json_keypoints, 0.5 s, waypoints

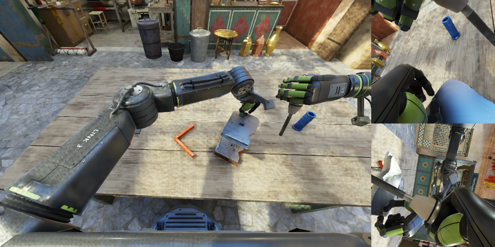R 454 -319 290, 69 55 -47, -55 82 15, 0, tips 16 42 123, 21 49 125, 4 45 122, -12 47 122, -27 51 109. L 490 -262 157, 2 -4 -100, -53 85 -4, 3, tips 18 -34 106, 18 -60 108, 7 -43 74, -10 -40 66, -21 -39 60. Base. Head 0 50. Camera 100 -4 563, 64 0 -77, 0 -100 0
{"right": {"points": [370.5, -384.5, 346.6, 459.0, -327.4, 288.4, 448.1, -310.9, 291.4], "thumb": [15.6, 42.1, 122.6], "index": [21.1, 48.6, 124.8], "middle": [4.2, 44.7, 121.6], "ring": [-12.2, 47.0, 121.6], "little": [-27.3, 51.5, 109.0]}, "left": {"points": [487.0, -257.7, 276.5, 483.5, -252.2, 156.2, 495.8, -271.7, 157.1], "thumb": [17.7, -33.7, 106.4], "index": [18.3, -60.3, 108.1], "middle": [6.7, -43.1, 73.8], "ring": [-9.5, -40.3, 65.8], "little": [-20.8, -38.8, 59.8]}, "base": [0.0, 0.0, 0.000], "head": [0.001, 0.872]}

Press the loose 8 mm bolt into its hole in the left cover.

{"right": {"points": [370.3, -384.5, 347.7, 458.6, -327.6, 288.9, 447.7, -311.1, 292.0], "thumb": [24.5, 66.1, 111.6], "index": [17.9, 21.6, 109.8], "middle": [4.7, 43.7, 120.8], "little": [-27.0, 51.1, 108.9]}, "left": {"points": [486.2, -257.5, 275.0, 482.8, -252.1, 154.6, 495.0, -271.4, 155.5], "thumb": [17.8, -33.7, 106.4], "index": [17.4, -60.8, 108.0], "middle": [6.7, -43.9, 73.3], "ring": [-9.6, -40.3, 65.9], "little": [-20.6, -38.9, 59.9]}, "base": [-0.1, -0.1, 0.000]}
